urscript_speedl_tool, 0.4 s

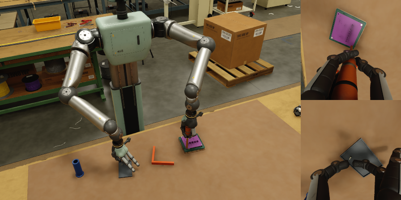R -225 1162 975, 2 100 0, 85 -1 -52, 6, tips 0 -13 129, 23 101 130, 0 11 131, -23 103 129. L 171 1039 1065, -5 100 6, 52 7 -85, 21, tips 0 18 145, 23 9 140, 0 -22 147, -23 5 142. Base. Camera 1190, -3 59 81, 100 5 0

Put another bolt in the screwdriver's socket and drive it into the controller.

speedl(in_tool([0.000, -0.001, 0.000, 0.00, 0.00, 0.00]), a=5) # right
rq_move(243) # right
set_thumb([0.000, 0.000, 0.000]) # right
set_index([0.000, 0.000, 0.000]) # right
set_middle([0.000, 0.000, 0.000]) # right
set_ring([0.000, 0.000, 0.000]) # right
speedl(in_tool([0.000, 0.000, 0.001, 0.00, 0.00, 0.00]), a=5) # left
rq_move(241) # left
set_thumb([0.000, 0.000, 0.000]) # left
set_index([0.000, 0.000, 0.000]) # left
set_middle([0.000, 0.000, 0.000]) # left
set_ring([0.000, 0.002, 0.001]) # left
set_base([0.000, 0.000, 0.000])
